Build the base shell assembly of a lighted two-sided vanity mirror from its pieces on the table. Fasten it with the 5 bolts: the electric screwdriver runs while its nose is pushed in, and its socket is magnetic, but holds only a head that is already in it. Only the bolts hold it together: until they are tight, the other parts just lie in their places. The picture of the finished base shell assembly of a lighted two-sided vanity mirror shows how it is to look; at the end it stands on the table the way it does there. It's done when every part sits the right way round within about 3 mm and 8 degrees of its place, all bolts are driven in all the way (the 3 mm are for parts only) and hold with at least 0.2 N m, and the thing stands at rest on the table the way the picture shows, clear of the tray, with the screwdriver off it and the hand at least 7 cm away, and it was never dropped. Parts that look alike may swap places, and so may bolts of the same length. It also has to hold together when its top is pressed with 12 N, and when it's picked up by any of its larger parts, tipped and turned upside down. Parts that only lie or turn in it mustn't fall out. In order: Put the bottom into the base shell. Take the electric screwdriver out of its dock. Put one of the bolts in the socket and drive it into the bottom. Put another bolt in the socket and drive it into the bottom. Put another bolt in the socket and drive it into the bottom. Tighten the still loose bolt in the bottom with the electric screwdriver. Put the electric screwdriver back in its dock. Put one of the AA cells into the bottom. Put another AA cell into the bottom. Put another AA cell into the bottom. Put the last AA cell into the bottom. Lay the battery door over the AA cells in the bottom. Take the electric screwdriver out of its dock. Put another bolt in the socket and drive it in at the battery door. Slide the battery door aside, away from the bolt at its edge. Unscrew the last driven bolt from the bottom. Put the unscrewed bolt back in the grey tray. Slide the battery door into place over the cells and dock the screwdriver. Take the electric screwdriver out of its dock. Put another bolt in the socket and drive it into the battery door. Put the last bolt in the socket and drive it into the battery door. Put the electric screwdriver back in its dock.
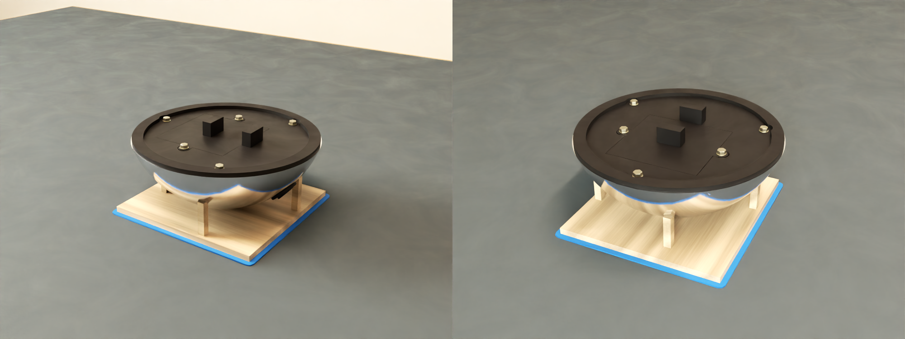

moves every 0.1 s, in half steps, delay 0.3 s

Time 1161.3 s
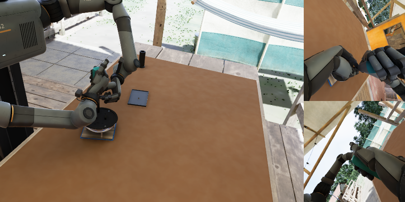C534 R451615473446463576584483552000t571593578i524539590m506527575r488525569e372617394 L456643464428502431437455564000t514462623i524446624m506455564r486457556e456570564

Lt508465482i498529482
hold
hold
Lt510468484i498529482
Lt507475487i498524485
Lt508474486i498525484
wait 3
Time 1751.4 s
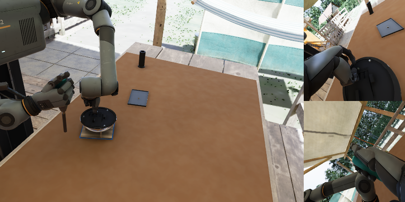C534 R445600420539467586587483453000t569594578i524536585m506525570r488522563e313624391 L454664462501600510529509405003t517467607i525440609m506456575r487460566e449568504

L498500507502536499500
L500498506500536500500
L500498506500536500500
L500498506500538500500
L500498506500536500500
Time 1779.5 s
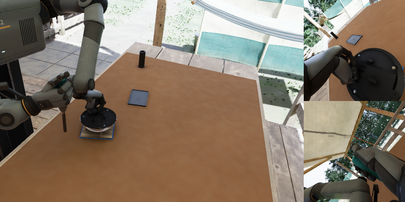C534 R445600420539467586587483453000t569594578i524536585m506525570r488522563e313624391 L454666461508599508453510413000t517463608i524447610m506456575r487460567e445560502

Lm500500497r500500497
Lm500500497r500500497
Lm500500497r500500497
Lm500500497
Lm500500497r500499498
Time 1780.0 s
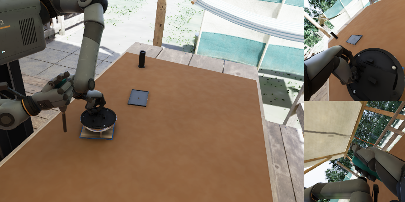C534 R445600420539467586587483453000t569594578i524536585m506525570r488522563e313624391 L454666461508599508453510413000t517462607i524447609m506456571r487460563e445560502

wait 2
Lm500499499r500499499
L500500500500498500500
L500500500500486500500
L498500501498470501500
L498500501498464501500e504514499
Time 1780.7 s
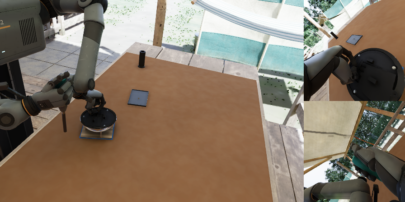C534 R445600420539467586587483453000t569594578i524536585m506525570r488522563e313624391 L454666461508599508453510413000t517462607i524447609m506456567r487459559e445560502

L500500500500464500500
L499500498500464500500
L497500499500462500500
L500500500500462500500i500504497
L500500500500464500500
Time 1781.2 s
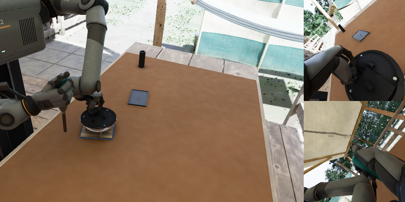C534 R445600420539467586587483453000t569594578i524536585m506525570r488522563e313623391 L455666461506599509475510404000t517462607i524447609m506455566r487458559e446563501

L500500500500464500500
L498500501500464500500
L500500500500464500500
L500500500500464500500
L500500500500464500500
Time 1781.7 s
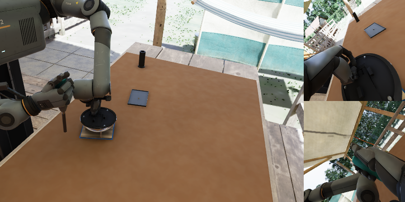C534 R445600420540467586587483453000t569594578i524536585m506525570r488522562e313623391 L455666462502599511514510401000t517462607i524447609m506455566r487458559e448570503

L500500500498464501500
L500500500498464501500
L500500500500464500500
L500500500500464500500
L500500500500464500500
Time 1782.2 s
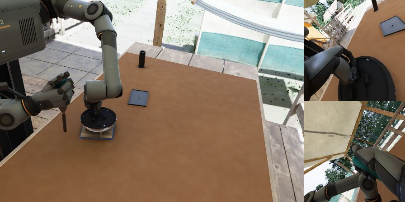C534 R445600420540467586587483453000t569594578i524536585m506525570r488522562e313623391 L455666462498599510546510412000t517462607i524447609m506455566r487458559e451574506

L500500500500464500500
L500500500500462500500
L500500500500462500500e509500520
Re499496498 L500500500500464500500
L501500502500464500500
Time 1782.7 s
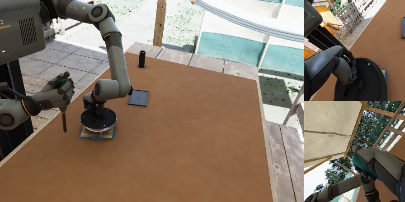C534 R445600420540467586587483453000t569594578i524536585m506525570r488522562e313623391 L456666463495599510574510433000t517462607i524447609m506455566r487458559e453577511

L501500502498464501500
L500500500498464501500
L500498500500464500500
L501498502500464500500
L501500502500464500500
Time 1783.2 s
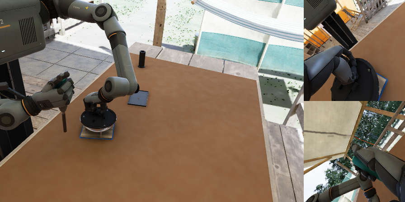C534 R445600420539467586587483453000t569594578i524536585m506525570r488522562e313623391 L456666463493599507591510459000t517462607i524447609m506455566r487458559e455577516

L501500502498464501500
L501500502498464501500
L501500502500464500500
L500500500500464500500
L500500500500464500500
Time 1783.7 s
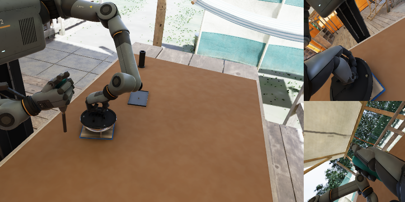C534 R445600420539467586587483453000t569594578i524536585m506525570r488522562e313623391 L455666464491599504599510492000t517462607i524447609m506455566r487458559e458577524

L501500502500462500500
L501500502498464501500
L501500502498464501500
L501500502500464500500
L501500502500464500500
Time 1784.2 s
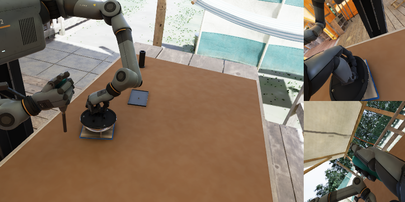C534 R445600420539467586587483454000t569594578i524536585m506525570r488522562e313623391 L455666464490599501596509527000t517462607i524447609m506455566r487458559e460576534

L501500502500464500500
L501500502499464498500
L501500502497464499500
L501500502498464501500
L501500502500464500500
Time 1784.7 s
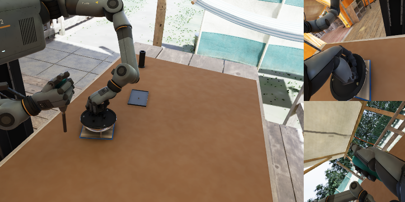C534 R445600420539467586587483454000t569594578i524536585m506525570r488522562e313623391 L454666465490599498579509560000t517462607i524447609m506455566r487458559e460574546

L501500502500462500500
L501500502500464500500
L501500502500464500500
L501500502500464500500
L501500502498464501500
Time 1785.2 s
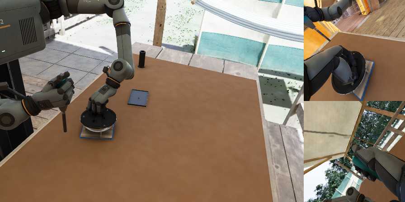C534 R445600420539467586587483454000t569594578i524536585m506525570r488522562e313623391 L454666465492600494557509582000t517462607i524447609m506455566r487458559e460572553

L501500502498462501500
Rr500503494 L501500502499462498500
L500500500499464498500
L499500503500464500500
L501500502500464500500
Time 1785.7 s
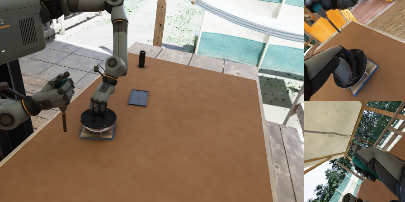C534 R445600420539467586587483454000t569594578i524536585m506525570r488522562e313623391 L453666465494599492525510596000t517462607i524447609m506455566r487458559e458570559

L500500500500466500500
L500500500500478500500
hold
hold
hold
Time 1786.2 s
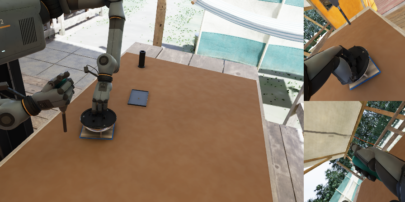C534 R445600420539467586587483453000t569594578i524536585m506525570r488522562e313623391 L453666464497599490492510599000t517462607i524447609m506455566r487458559e458564558

hold
hold
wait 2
Lt501498499i500503498
Lt500499500i500501500
Lt500501500i500499500
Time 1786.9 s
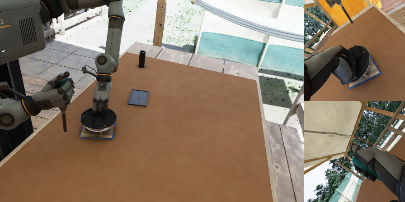C534 R445600420539467586587483453000t569594578i524536585m506525570r488522562e313623391 L453666464498599490488510599000t517462607i524447609m506455566r487458559e457563558

Li500498500
Lt500502500i500497500
Lt500503500i500497500
Lt500505500i500496500
Lt500503500i500496500m500500502r500501502
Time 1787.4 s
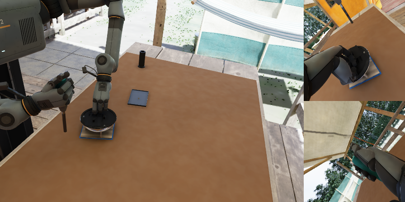C534 R445600420540467586587483453000t569594578i524536585m506525570r488522562e313623391 L453666464498599490488510599000t517463607i525445609m506455566r487458559e458563558

Lm500501505r500501505
Lm500500506r500501505
Lm500500505r500501505
Lm500500504
L499498503r500500502
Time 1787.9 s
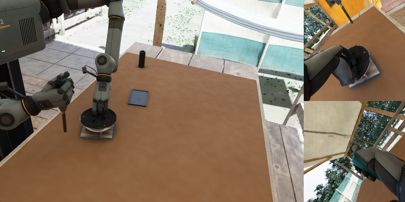C534 R445600420540467586587483453000t569594578i524536585m506525570r488522562e313623391 L453666464498599490488510599002t517467607i525440609m506456569r487459562e458563558

L499494503r500500501
L498492501m500500501
L500490500
L500490500500502500500
L500492500500516500500
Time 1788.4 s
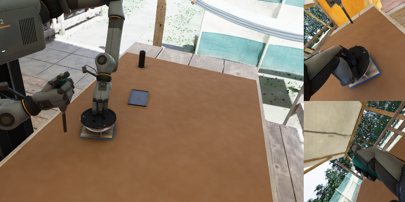C534 R445600420539467586587483453000t569594578i524536585m506525570r488522562e313623391 L452665464498599490488510599002t517467607i525440609m506456574r487460566e457563558

L499494498500530500500
L500498500500534500500
L500500500500536500500
L499500498500536500500
L497500499500538500500
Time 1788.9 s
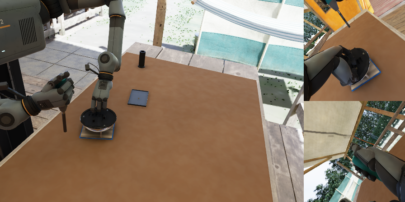C534 R445600420540467586587483453000t569594578i524536585m506525570r488522562e313623391 L453664464496600491506509599002t517467607i525440609m506456575r487460566e457564559

L499498498500538500500
L499498498500536500500
L497500499500536500500
L497500499500536500500
L497500499501536502500
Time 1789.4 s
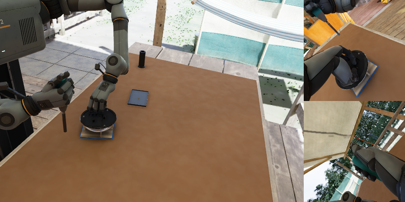C534 R445600420540467586587483453000t569594578i524536585m506525570r488522562e313623391 L453664465494600492537509592002t517467607i525440609m506456575r487460566e458568558

L497500499500536500500
L498500501500536500500
L498498501500536500500
L497498499500536500500
L497500499500536500500
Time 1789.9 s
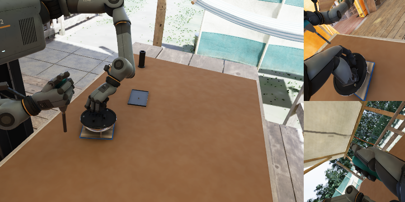C534 R445600420540467586587483453000t569594578i524536585m506525570r488522562e313623391 L454664465491599495568510572002t517467607i525440609m506456575r487460566e460572550

L497500499502538499500
L498500501502536499500
L498500501500536500500
L498498501500536500500
L498498501500536500500
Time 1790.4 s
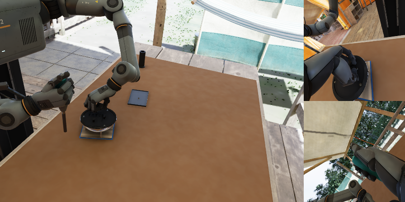C534 R445600420540467586587483453000t569594578i524536585m506525570r488522562e313623391 L454664465490599499589509544002t517467607i525440609m506456575r487460566e460574541

L498500501502536499500
L497500499502536499500
L498500501500536500500
L498500501500536500500
L498500501500536500500
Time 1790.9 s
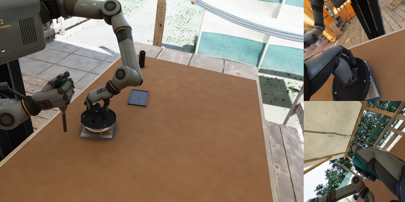C534 R445600420540467586587483453000t569594578i524536585m506525570r488522562e313623391 L455664464490599502598510515002t517467607i525440609m506456575r487460566e460576533

L498500501500538500500
L499500503502538499500
L496498501502536499500
L496498501499536498500
L498498501499536498500e489490470
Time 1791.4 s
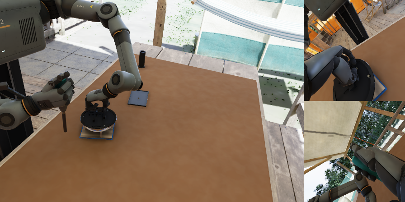C534 R445600420540467586587483453000t569594578i524536585m506525570r488522562e313623391 L455664464491599505597510480002t517467607i525440609m506456575r487460566e458577524

L499500503500536500500
L498500501500536500500
L498502501500536500500
L498498501502536499500
L496498501502538499500
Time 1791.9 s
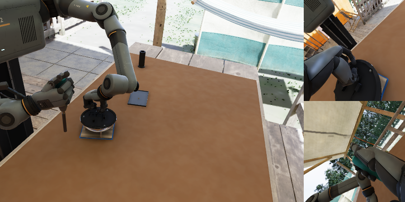C534 R445600420539467586587483454000t569594578i524536585m506525570r488522562e313622391 L456664463493599508585510449002t517467607i525440609m506456575r487460566e455576516

L496498501499538498500
L494500502500536500500
L495498504500536500500
L495500504500536500500
L497498503500536500500
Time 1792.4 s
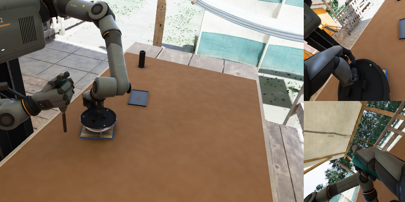C534 R445600420539467586587483453000t569594578i524536585m506525570r488522562e313622391 L455664462497599510560510421002t517467607i525440609m506456575r487460566e452574509

L495498504500536500500
L495498504500536500500
L495498504499536498500
L498498505499538498500e490476489
L498498507500536500500
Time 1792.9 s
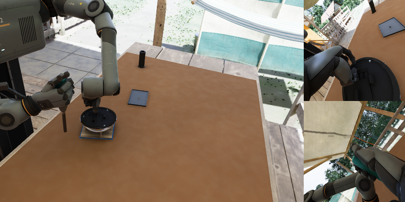C534 R445600420539467586587483453000t569594578i524536585m506525570r488522562e313622391 L454664462500599510533510406002t517467607i525440609m506456575r487460566e450571506

L498498507502536499500
L498498507500536500500
L498498507500536500500
L500498506500536500500
L502498506500536500500
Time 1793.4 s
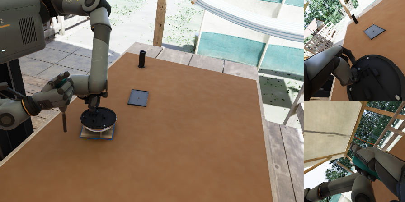C534 R445600420539467586587483453000t569594578i524536585m506525570r488522562e313623391 L453663463504599510498510400002t517467607i525440609m506456575r487460566e448565504

L502498506500536500500
L502500506500536500500
L501498504500534500500
L501498502500522500500
hold
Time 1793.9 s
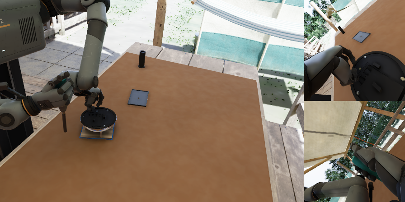C534 R445600420539467586587483453000t569594578i524536585m506525570r488522562e313623391 L453663464506600508462509408002t517467607i525440609m506456575r487460566e447559504

hold
hold
hold
hold
hold
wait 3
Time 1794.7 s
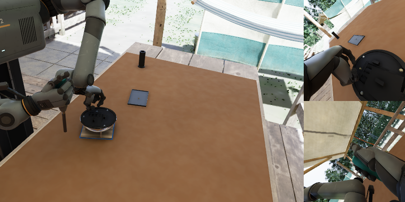C534 R445600420539467586587483453000t569594578i524536585m506525570r488522562e313623391 L452663464507600507453510412002t517467607i525440609m506456575r487460566e447557505

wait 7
L503504497
L506508492
L507508489499502498500
L507508489
L502508495
hold
L500504500
L500504500
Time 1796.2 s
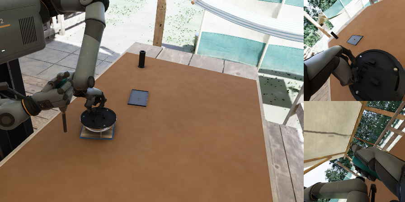C534 R445600420540467586587483453000t569594578i524536585m506525570r488522562e313623391 L454665462508599507453510412002t517467607i525440609m506456575r487460566e446559503

hold
hold
hold
hold
hold
L500500500
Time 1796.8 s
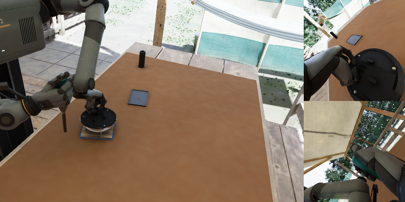C534 R445600420539467586587483453000t569594578i524536585m506525570r488522562e313623391 L454666461508599507453510412002t517467607i525440609m506456575r487460566e446560503

hold
hold
L498502501
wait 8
Lt501498501i500503500
Lt501495501i500505500
Li499505500
Lt500496500i499505500
Lt500501499i500505499
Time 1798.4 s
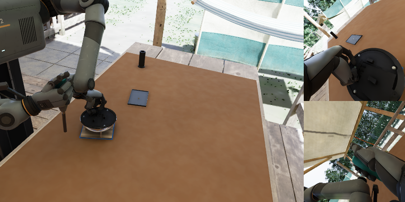C534 R445600420539467586587483453000t569594578i524536585m506525570r488522562e313623391 L454666461508599507453510412000t517465608i525442609m506456575r487460566e446561502

Lt500499498i500502498m500500499
Lt501497497i500502497m500500497r500500497
Lt501496498
Li500503498m500500497r500500497
Lm500500497r500500497
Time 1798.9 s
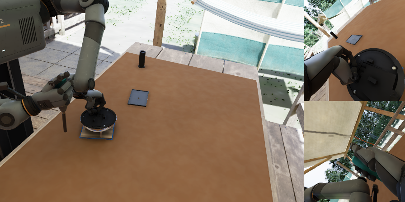C534 R445600420539467586587483453000t569594578i524536585m506525570r488522562e313623391 L454666461508599507453510412000t517463607i525447609m506456574r487460566e446561502

Lm500500497r500500497
Lm500500497
Lm500500497r500499498
hold
hold
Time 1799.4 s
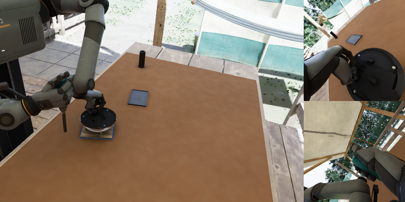C534 R445600420539467586587483453000t569594578i524536585m506525570r488522562e313623391 L454666461508599507453510412000t517462607i525446608m506456569r487460561e446561502

L500500500500496500500m500500499r500499499
L500500500500482500500
L498500501500468500500i500504498
L498500501501464502500t501497500
L498498501501464502500
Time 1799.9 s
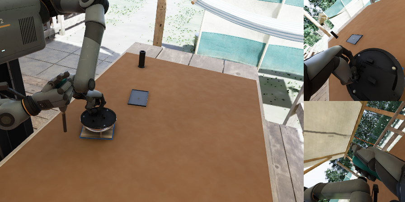C534 R445600420539467586587483453000t569594578i524536585m506525570r488522562e313623391 L454666461508599507458510410000t517462607i525446608m506456566r487458559e446562502

L499498498500462500500
L499500498500462500500
L500500500500464500500e503514501
L500498500500464500500
L500498500500464500500
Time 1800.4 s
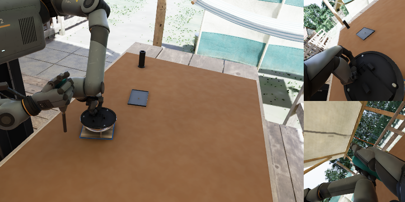C534 R445600420540467586587483453000t569594578i524536585m506525570r488522562e313623391 L455666461504599510491510401000t517462607i525446609m506456566r487458559e448567503

L500498500500464500500
L500498500500464500500
L500498500500464500500
L500500500499464498500
L500500500499464498500
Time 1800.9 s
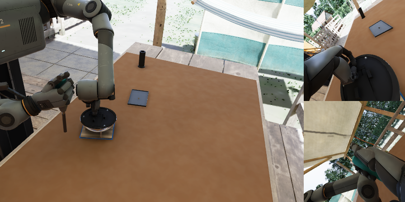C534 R445600420540467586587483453000t569594578i524536585m506525570r488522562e313623391 L455666462501599511522510403000t517462607i525447609m506456566r487458559e449571504

L500498500498464501500
L500498500498462501500
L500500500500464500500t501498499
L500500500500464500500
L500498500500464500500
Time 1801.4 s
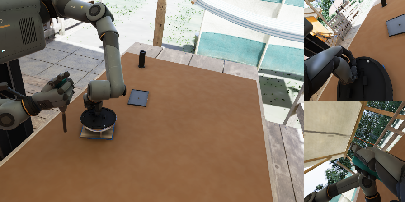C534 R445600420540467586587483453000t569594578i524536585m506525570r488522562e313623391 L456666462498599510554510416000t517462607i524447609m506456566r487458559e451575507

L500498500500464500500
L500498500500464500500
L500498500498464501500
L500498500498464501500
L500498500500464500500e511498524
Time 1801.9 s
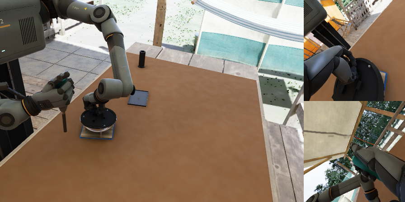C534 R445600420540467586587483453000t569594578i524536585m506525570r488522562e313623391 L456666463495599509579510439000t517462607i524447609m506456566r487458559e454578512

Re500500500 L501498502500462500500
L500498500500464500500
L500498500500464500500t501498500i500504497
L501498502498464501500t501497500i500505497
L501498502498464501500
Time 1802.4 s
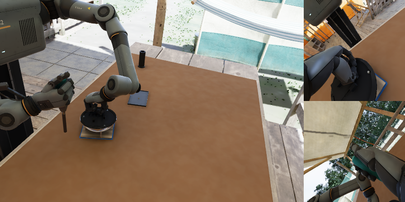C534 R445599419539467586587483453000t569594578i524536585m506525570r488522562e313624391 L456666464492599507595510470000t517462607i524447609m506456566r487458559e456578519

L500498500500464500500
L500500500500462500500
L501500502500464500500
L501500502500464500500
L500500500498464501500
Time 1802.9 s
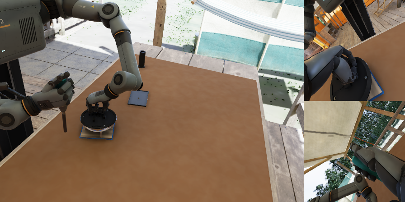C534 R445600420539467586587483453000t569594578i524536585m506525570r488522562e313623391 L455666464490599504599509504000t517462608i524447609m506456566r487458559e459578527

L501500502498462501500
L501500502500464500500
L500500500500464500500
L500500500500464500500
L501500502498464501500
